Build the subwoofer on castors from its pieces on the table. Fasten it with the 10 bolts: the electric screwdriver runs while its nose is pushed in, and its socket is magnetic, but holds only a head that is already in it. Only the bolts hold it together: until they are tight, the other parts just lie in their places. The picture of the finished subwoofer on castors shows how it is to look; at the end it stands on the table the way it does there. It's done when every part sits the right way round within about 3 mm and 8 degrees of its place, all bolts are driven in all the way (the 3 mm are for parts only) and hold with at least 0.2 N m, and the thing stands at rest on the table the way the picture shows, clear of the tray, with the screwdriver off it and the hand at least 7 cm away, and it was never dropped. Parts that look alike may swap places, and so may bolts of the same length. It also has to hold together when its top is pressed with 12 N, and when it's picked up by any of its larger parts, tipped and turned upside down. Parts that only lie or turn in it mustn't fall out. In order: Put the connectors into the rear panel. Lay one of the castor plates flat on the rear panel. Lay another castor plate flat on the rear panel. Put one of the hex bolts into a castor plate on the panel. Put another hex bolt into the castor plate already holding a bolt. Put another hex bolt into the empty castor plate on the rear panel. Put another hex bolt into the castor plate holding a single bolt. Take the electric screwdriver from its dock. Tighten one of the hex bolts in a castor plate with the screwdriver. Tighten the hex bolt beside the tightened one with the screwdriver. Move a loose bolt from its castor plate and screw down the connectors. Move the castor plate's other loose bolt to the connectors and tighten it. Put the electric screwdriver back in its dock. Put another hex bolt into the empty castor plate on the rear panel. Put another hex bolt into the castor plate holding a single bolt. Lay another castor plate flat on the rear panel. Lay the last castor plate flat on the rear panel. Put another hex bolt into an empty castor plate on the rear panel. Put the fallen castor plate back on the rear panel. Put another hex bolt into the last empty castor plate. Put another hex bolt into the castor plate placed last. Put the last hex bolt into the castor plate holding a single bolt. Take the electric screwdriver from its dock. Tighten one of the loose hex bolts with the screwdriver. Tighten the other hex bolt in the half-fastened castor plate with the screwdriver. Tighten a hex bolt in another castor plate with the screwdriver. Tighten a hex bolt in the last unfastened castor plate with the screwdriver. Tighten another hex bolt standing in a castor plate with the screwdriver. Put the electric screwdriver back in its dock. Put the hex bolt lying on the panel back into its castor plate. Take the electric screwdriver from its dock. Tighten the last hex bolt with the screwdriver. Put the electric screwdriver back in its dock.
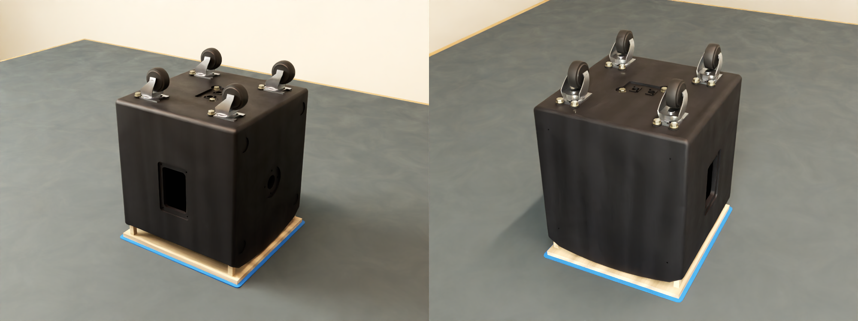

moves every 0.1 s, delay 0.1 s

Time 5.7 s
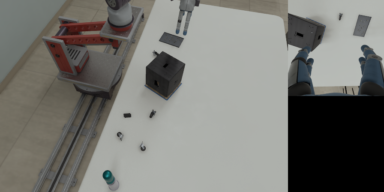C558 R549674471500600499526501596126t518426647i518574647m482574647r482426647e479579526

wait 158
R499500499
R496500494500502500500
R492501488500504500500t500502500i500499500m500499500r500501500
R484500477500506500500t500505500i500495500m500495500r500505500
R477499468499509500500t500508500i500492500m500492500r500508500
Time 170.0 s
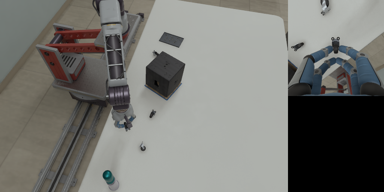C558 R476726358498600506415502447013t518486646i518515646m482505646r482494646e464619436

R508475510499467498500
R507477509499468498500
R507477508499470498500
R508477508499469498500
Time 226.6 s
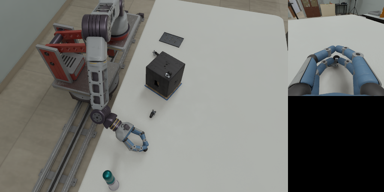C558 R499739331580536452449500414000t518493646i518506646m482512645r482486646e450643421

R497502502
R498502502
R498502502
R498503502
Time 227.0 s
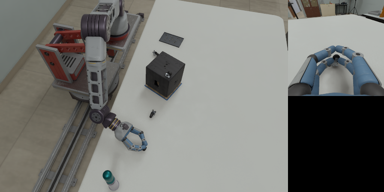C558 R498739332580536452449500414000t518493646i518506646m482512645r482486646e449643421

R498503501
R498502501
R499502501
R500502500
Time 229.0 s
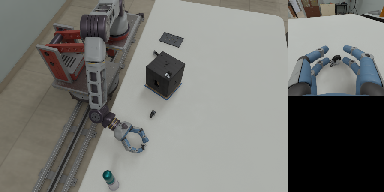C558 R497740333580536452449500414037t518474646i518526646m482526646r482473646e449644421

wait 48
R498497501
R496494502
R493490504499498502500
R492490504498494505500t500499500m500501500
R492490501496489509500
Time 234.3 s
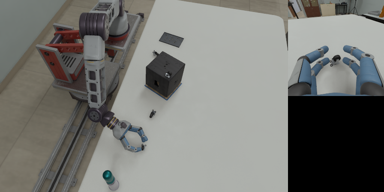C558 R495738334580537453449499414037t518474646i518527646m482526646r482473646e448641422

R494493498494484513500
R496495496493479517500
R498498494492477520500
R500499493491476521500
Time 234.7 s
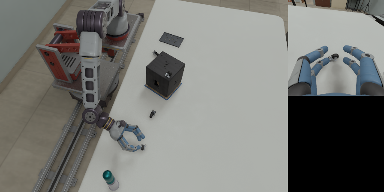C558 R493735334581548467471484406038t518473646i518527646m482527646r482473646e446640423

R501499493491475521500
R502500494492475521500
R502499494492475521500
R503499494491476521500
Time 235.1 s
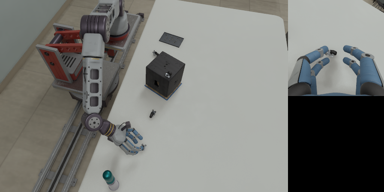C558 R492736331572568487512469406038t518473646i518527646m482527646r482473646e450645421

R504499494491476521500
R505498494491476521500
R506499495491475522500
R507499495491475522500
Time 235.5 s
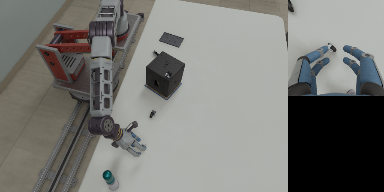C558 R493736329551586498553467422038t518473646i518527646m482527646r482473646e457650419

R507500496491476521500
R507500497491476521500
R507499498491476521500
R508500498492478519500
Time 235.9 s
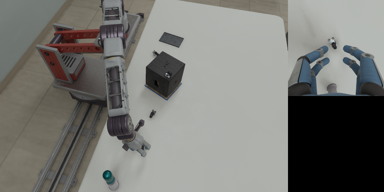C558 R495735327523597499584480450038t518473646i518527646m482527646r482473646e467653419

R507500499493481516500
R505501500495486512500
R503500500497491508500
R501500500499496504500
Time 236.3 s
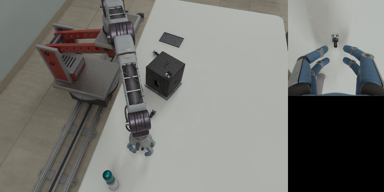C558 R497736327501600492597497477038t518473646i518527646m482527646r482473646e475652421

hold
hold
hold
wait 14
R500502501500501500500t500502500i500499500m500498500r500501500
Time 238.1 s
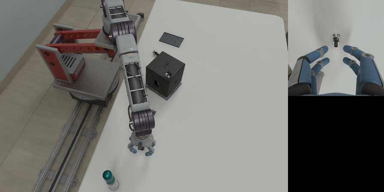C558 R497736327498600491598500481038t518473646i518527646m482527646r482473646e477652421

R500510502500504500500t500505500i500496500m500496500r500504500
R499517502500507500500m500496500
R499519501500506500500t500504500i500496500m500496500r500504500
R500515500499504500500t500506498i500491498m500491498r500509498
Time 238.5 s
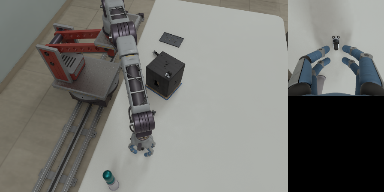C558 R497740327498600492597500474030t518477646i518524646m482524646r482476646e477653421

R500511500t500513496i500481494m500481494r500519494
R499507500t500516494i500476491m500476491r500523491
Rt500496502i500506502m500506502r500494502
R499502500t500492503i500510503m500514505
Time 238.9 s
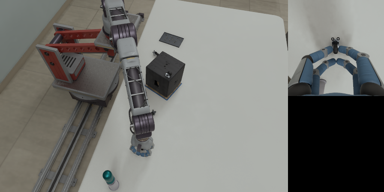C558 R497744327497600491596500472012t518486644i518513644m482506641r482494641e477654421

Rt500490503i500511504r500486505
R500501500t500495501i500506502
Rt500499500i500501500
Rt500502499i500498499
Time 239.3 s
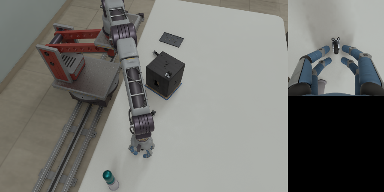C558 R497745327497600491596500472031t518477647i518523647m482521647r482479646e477654421

Rt500502500
Rt500503500i500496500m500497500r500502500
Rt500505500i500495500m500495500r500504500
Rt500505500i500495500
Rt500505500i500495500m500495500r500505500
Rt500505500i500495500m500495500r500504500
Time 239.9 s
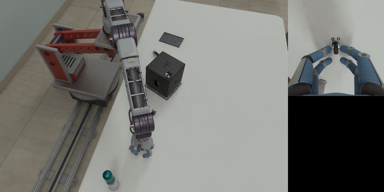C558 R497744327497600491596500472020t518482647i518518647m482518647r482482646e477654421

Rt500505500i500499500m500495500r500504500
Rt500500499m500495500r500505500
Rt500499499i500500499m500495500
Rm500495500r500505500
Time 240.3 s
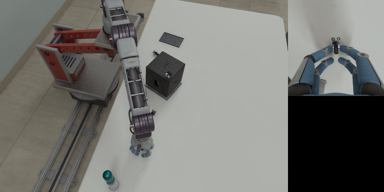C558 R497744327497600491596500472016t518485647i518517647m482512647r482486646e477654421

Rm500495500r500505500
Rm500495500r500505500
Rm500496500r500505500
Rt500502500i500497499m500497499r500502499
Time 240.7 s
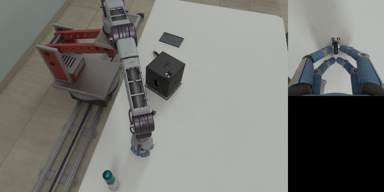C558 R497744327497600491596500472018t518483646i518517646m482507647r482492647e477654421

Rt500505498i500492497m500493496r500507496
Rt500508497i500487495m500488493r500511494
Rt500509497m500488494r500512494
Ri500488496m500488494
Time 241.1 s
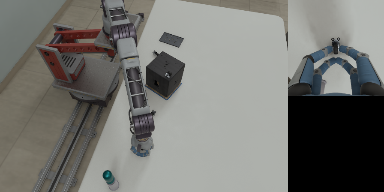C558 R497745327497600491596500472014t518485646i518515646m482505646r482493646e477654421

hold
Rt500508497
hold
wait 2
R500499500
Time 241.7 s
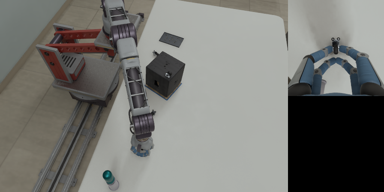C558 R497744327497600491596500472014t518485646i518515646m482505646r482494646e477654421

R500497500
R500493499
R500485500500499500500
R501476502500498500500
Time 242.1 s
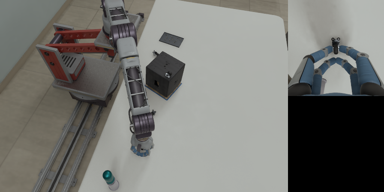C558 R497743327497600491596500472014t518485646i518515646m482505646r482494646e477654421

R503468508500496500500
R507464514501493500500
R511460520501490500500
R514459524500488500500
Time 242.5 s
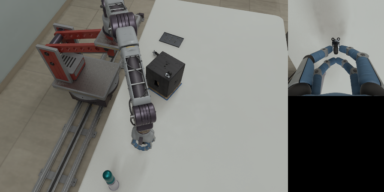C558 R499729331498600491598500480014t518485646i518515646m482505646r482494646e477644424

R516458527500487500500
R515459528500487500500
R514460529501487500500
R515460529501486500500
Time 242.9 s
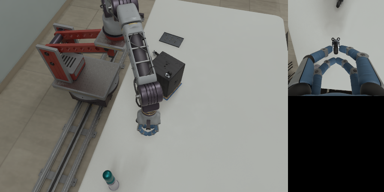C558 R505712343500599490600500498014t518485646i518515646m482505646r482494646e478626434

R517465531501486500500
R518469533500487500500
R521477537500487500500
R523482542501486501500
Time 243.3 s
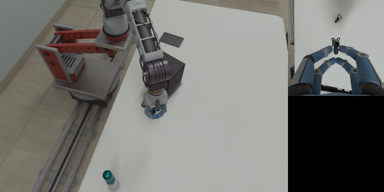C558 R512698356502600490598500518014t518485646i518515646m482505646r482494646e479611446

R526484547501485501500
R527483549501485500500
R527486550501486500500
R526489549501487500500
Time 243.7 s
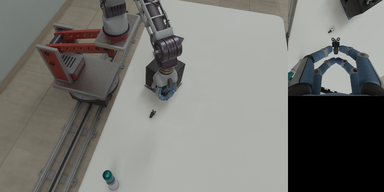C558 R522691376503600491592501538014t518485646i518515646m482505646r482494646e481600460

R526489548500487500500
R526489548500486500500
R525491547501486500500
R523495546501486500500
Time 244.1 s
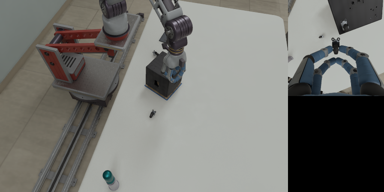C558 R533687396504600492583501556014t518485646i518515646m482505646r482494646e482591474

R523500546501487500500
R523505546501487500500
R522510543501487499500
R520512538500489499500
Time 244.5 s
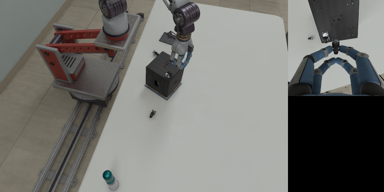C558 R543688416505600493571501571014t518485646i518515646m482505646r482494646e483587484

R516514529500492500500
R510513519501495500500
R505511509501497500500
R502507503
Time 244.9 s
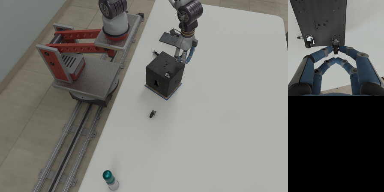C558 R548693427506600494563501578014t518485646i518515646m482505646r482494646e485586489

hold
hold
hold
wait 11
R500503501
